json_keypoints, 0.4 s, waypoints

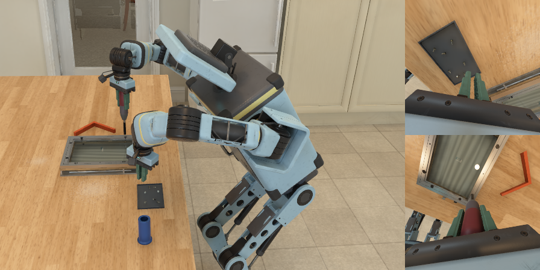R 418 -372 200, 0 0 -100, 41 -91 0, 35. L 439 -26 65, 1 -14 -99, 59 -80 12, 10. Base. Camera 808 1388 1043, -35 -81 -48, -93 38 4
{"right": {"points": [418.0, -371.6, 320.1, 407.4, -346.6, 200.0, 429.5, -396.4, 200.1]}, "left": {"points": [437.2, -9.8, 183.4, 447.7, -38.2, 66.4, 430.3, -14.6, 62.8]}, "base": [0.0, 0.0, 0.000]}

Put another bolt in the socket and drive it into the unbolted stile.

{"right": {"points": [417.9, -371.3, 319.8, 409.3, -350.8, 199.8, 427.4, -391.5, 199.9]}, "left": {"points": [427.4, -16.3, 157.0, 439.7, -24.3, 37.0, 414.6, -8.2, 37.1]}}
